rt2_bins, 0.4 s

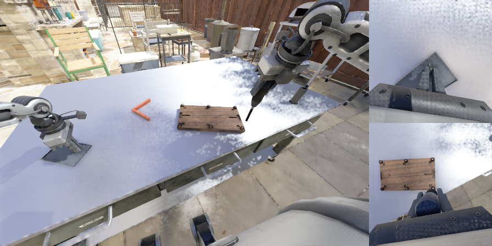R 402 -389 219, 31 -6 -95, -18 -98 0, 34. L 519 308 15, -1 0 -100, -99 -16 0, 8. Base. Head -18 45. Camera 118 -25 442, 67 -21 -71, -30 -95 0

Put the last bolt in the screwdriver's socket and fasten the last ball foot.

0 128 128 128 128 128 128 199 128 128 130 128 128 126 243 128 128 128 128 128
